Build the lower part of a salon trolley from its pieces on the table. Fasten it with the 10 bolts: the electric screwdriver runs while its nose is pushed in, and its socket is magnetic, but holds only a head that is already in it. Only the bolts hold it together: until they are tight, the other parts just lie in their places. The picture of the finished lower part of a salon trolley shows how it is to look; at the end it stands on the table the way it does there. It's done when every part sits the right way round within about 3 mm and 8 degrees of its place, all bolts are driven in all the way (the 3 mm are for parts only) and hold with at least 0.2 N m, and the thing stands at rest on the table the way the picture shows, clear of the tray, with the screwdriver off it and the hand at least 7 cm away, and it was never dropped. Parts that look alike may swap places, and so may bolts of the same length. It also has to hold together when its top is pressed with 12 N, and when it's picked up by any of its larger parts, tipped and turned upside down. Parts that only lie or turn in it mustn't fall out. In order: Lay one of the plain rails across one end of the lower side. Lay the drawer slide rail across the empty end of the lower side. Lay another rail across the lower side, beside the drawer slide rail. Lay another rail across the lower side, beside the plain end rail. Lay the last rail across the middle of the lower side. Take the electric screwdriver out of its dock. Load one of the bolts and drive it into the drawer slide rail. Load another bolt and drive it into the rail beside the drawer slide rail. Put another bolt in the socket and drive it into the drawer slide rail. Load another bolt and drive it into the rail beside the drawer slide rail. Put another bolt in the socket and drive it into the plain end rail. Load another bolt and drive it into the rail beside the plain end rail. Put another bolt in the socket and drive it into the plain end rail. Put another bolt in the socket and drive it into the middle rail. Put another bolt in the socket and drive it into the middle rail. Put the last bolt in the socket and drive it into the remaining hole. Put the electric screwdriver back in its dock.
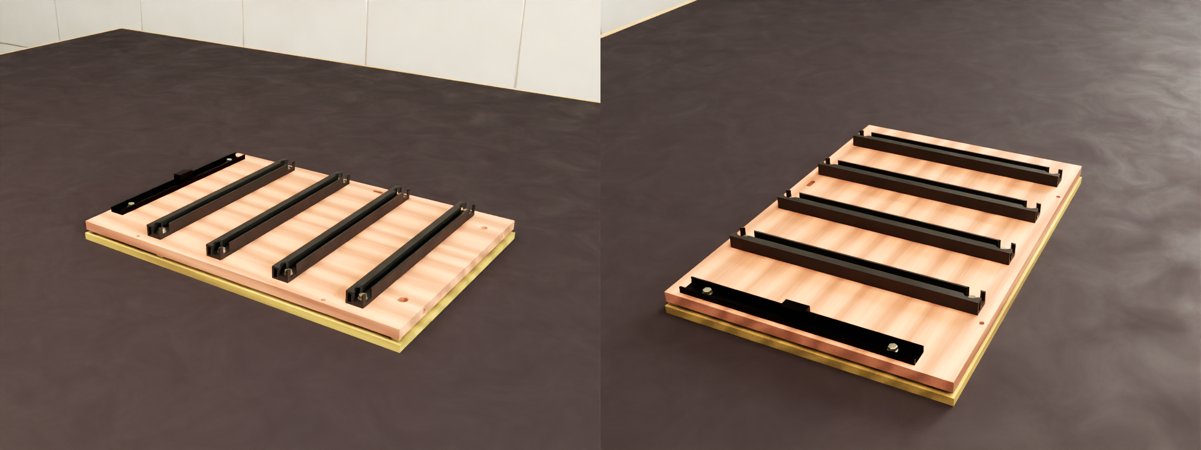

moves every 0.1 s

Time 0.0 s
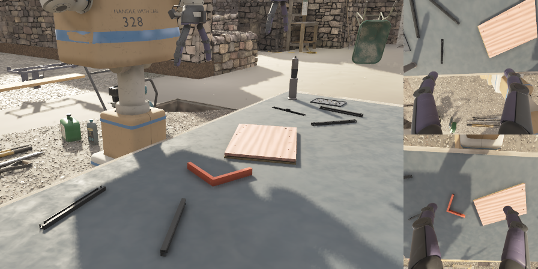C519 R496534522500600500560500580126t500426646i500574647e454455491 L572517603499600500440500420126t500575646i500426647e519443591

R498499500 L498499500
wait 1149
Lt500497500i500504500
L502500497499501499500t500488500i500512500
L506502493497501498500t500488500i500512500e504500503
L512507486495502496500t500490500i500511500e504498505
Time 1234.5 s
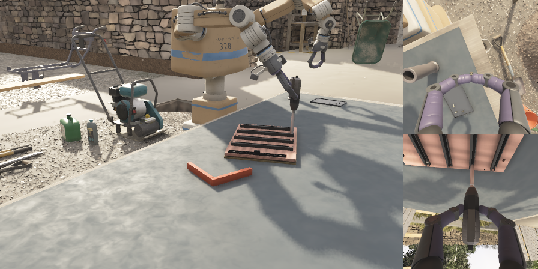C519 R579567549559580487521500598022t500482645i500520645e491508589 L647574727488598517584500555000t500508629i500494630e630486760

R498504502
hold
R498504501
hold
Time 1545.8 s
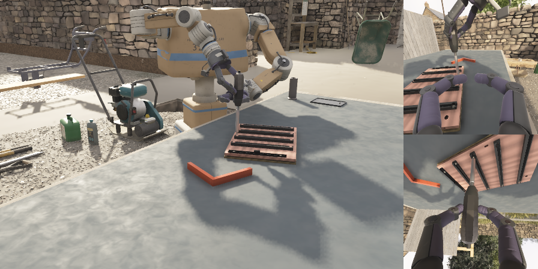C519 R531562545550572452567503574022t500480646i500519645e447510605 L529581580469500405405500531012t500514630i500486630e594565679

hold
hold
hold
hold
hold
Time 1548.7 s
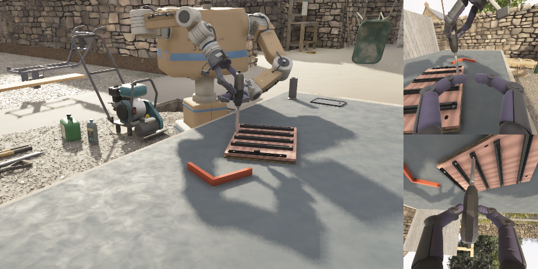C519 R531562545550572452567503574022t500480646i500519645e447510605 L529581580469500405405500531012t500514630i500486630e594565679

hold
hold
hold
hold
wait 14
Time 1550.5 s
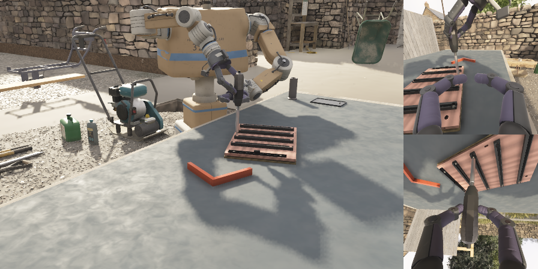C519 R531562545550572452567503574022t500480646i500519645e447510605 L529581580469500405405500531012t500514630i500486630e594565679

hold
hold
hold
hold
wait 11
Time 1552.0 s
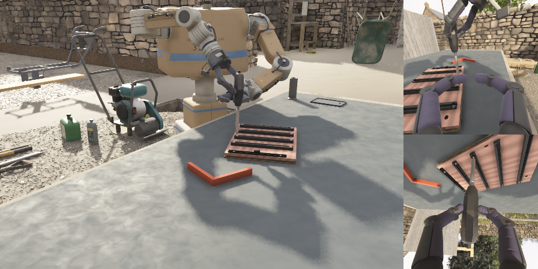C519 R531562545550572452567503574022t500480646i500519645e447510605 L529581580469500405405500531012t500514630i500486630e594565679

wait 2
R500499502
R500500503
R500501503
R500502503
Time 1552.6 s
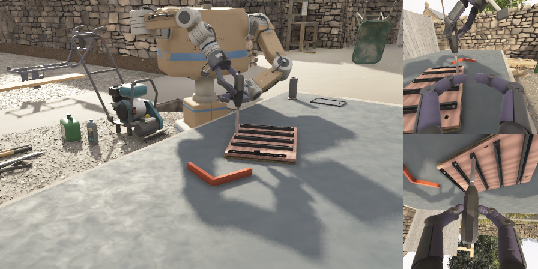C519 R531562546550572452567503574022t500480646i500519645e447511605 L529581580469500405405500531012t500514630i500486630e594565679

R500502502
hold
R500499502
hold
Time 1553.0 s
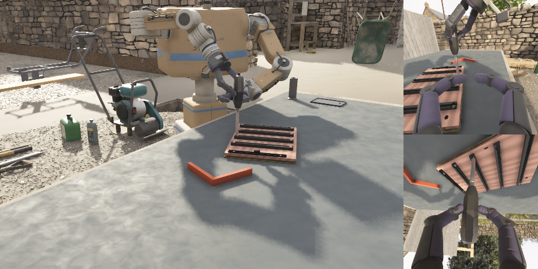C519 R531564546550572452567503574022t500480646i500519645e447511605 L529581580469500405405500531012t500514630i500486630e594565679

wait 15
Rt500533482
hold
hold
hold
hold
hold
hold
hold
hold
hold
hold
hold
hold
hold
hold
R499497501
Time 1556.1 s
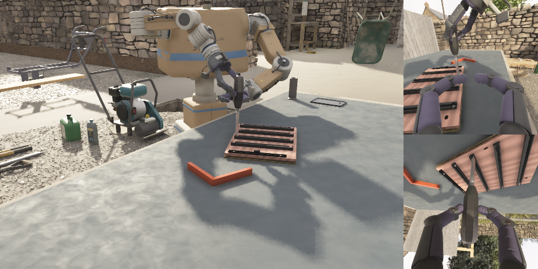C519 R531564546550572452567503574022t500480646i500519645e447512605 L529581580469500405405500531012t500514630i500486630e594565679

R499498501
R500500502
R501501502
hold
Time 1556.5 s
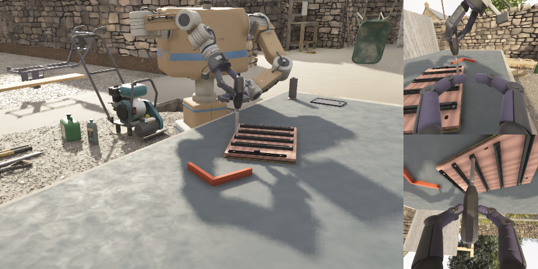C519 R531564546550571451567503574022t500480646i500519644e446512605 L529581581469500405405500531012t500514630i500486630e594565679

Rt500533483
hold
hold
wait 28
R500498502
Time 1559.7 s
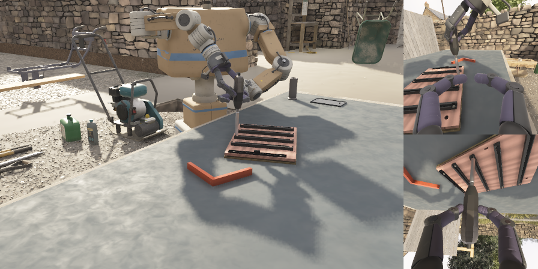C519 R531564546550572451567503574022t500480646i500519644e447512605 L529581581469500405405500531012t500514630i500486630e594565679

R500495502
R500495501
hold
R500499502
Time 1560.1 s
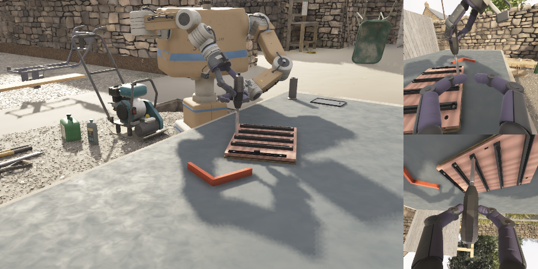C519 R531563545550572452567503574022t500480646i500519645e447511605 L529581580469500405405500531012t500514630i500486630e594565679

R500501502
hold
hold
hold
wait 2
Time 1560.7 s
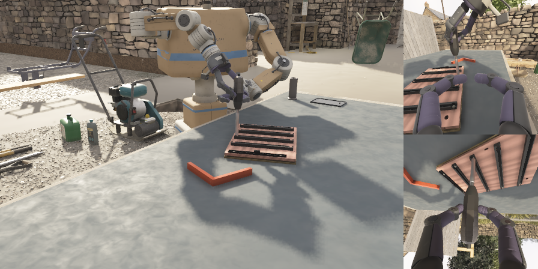C519 R531564545550572452567503574022t500480646i500519645e447512605 L529581580469500405405500531012t500514630i500486630e594565679

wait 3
R500498502
R500500502
R500503502
R500504502
R500504502
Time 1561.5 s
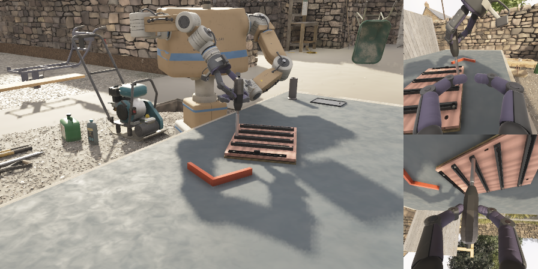C519 R531565545550571451567503574022t500480646i500519644e446513605 L529581580469500405405500531012t500514630i500486630e594565679

R500506502
hold
hold
hold
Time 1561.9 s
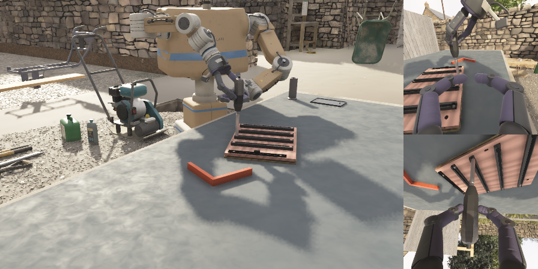C519 R531566545551571451567503574022t500480646i500519644e446513605 L529581581469500405405500531012t500514630i500486630e594565679

R499504502
hold
R499504502
hold
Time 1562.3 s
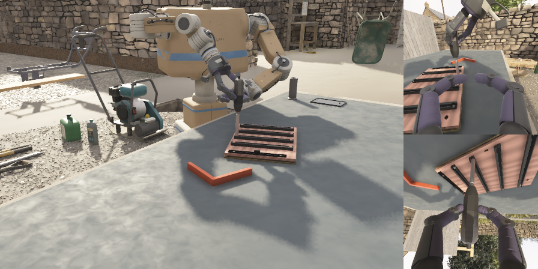C519 R531566546551571451567503574022t500480646i500519644e446514605 L529581581469500405405500531012t500514630i500486630e594565679

hold
R500504501
hold
R499504502
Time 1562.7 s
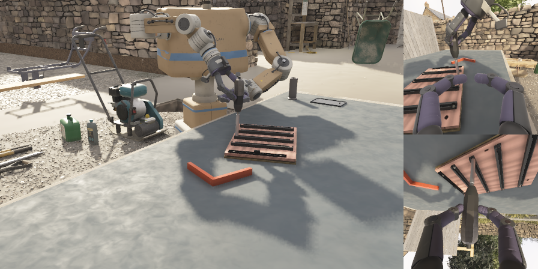C519 R531567545551571451567503574022t500480646i500519644e447514605 L529581581469500405405500531012t500514630i500486630e594565679

R499504502
R499504502
hold
hold
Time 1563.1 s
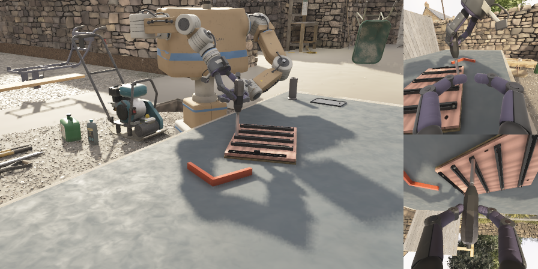C519 R531567545551571451567503574022t500480646i500519644e446514605 L529581581469500405405500531012t500514630i500486630e594565679

R499504502
hold
hold
R500504501
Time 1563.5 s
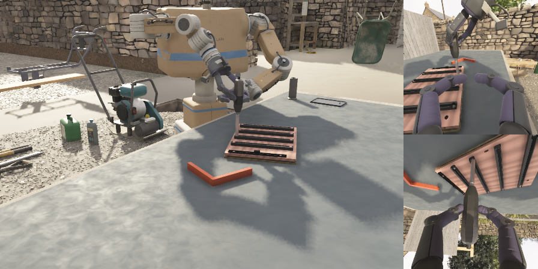C519 R531567546551571451567503574022t500480646i500519644e446514605 L529581581469500405405500531012t500514630i500486630e594565679

hold
R499504502
R499504502
hold
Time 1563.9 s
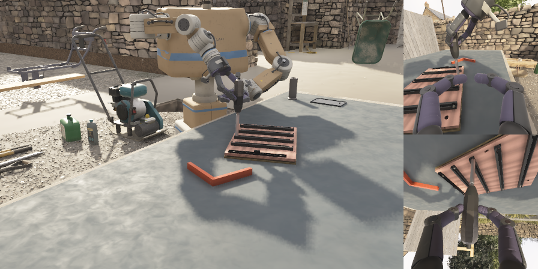C519 R531567545551571451567503574022t500480646i500519644e446514605 L529581581469500405405500531012t500514630i500486630e594565679

hold
R499504502
hold
R499504502
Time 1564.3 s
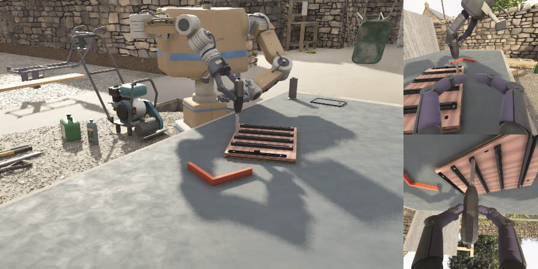C519 R531567545551571451567503574022t500480646i500519644e446514605 L529581581469500405405500531012t500514630i500486630e594565679

hold
hold
R500504502
hold
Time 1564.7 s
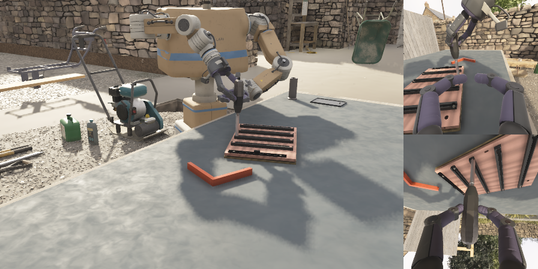C519 R531567545551571451567503574022t500480646i500519644e446514605 L529581581469500405405500531012t500514630i500486630e594565679

hold
R499504501t500534482i500458474
hold
hold
